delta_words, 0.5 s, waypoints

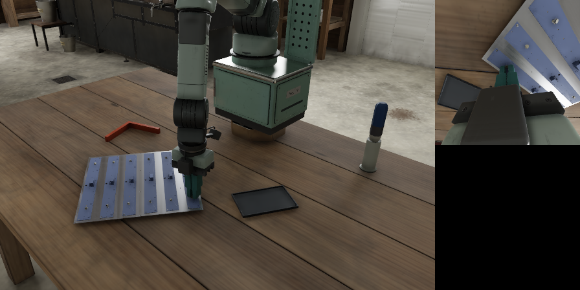R -60 585 811, 0 100 -1, -89 0 46, 6. Camera 609, 0 48 88, 100 0 0

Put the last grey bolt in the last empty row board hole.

R right 0 tipaway 1 open 12
